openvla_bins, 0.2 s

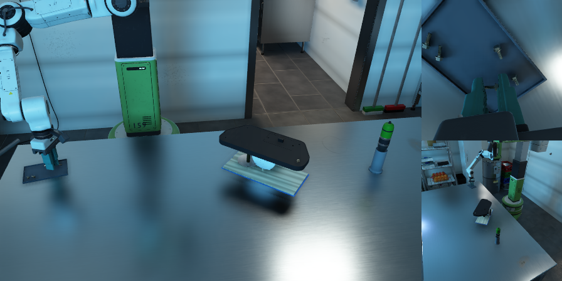R -561 84 1350, 0 84 55, 20 -54 82, 17. Base. Camera 844, 0 -84 -55

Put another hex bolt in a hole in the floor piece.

129 128 127 128 91 104 38 128 128 128
